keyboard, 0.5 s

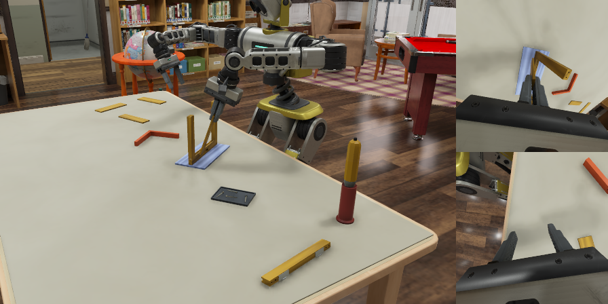R -231 459 1875, 41 88 -23, -61 8 -79, 63. L -43 436 1325, -32 94 14, -87 -34 36, 5. Base. Camera 613, 0 39 92, 100 0 0

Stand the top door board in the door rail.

R> a56 f29 w90 i5 q2 j10 z4 L> a4 f2 w2 x5
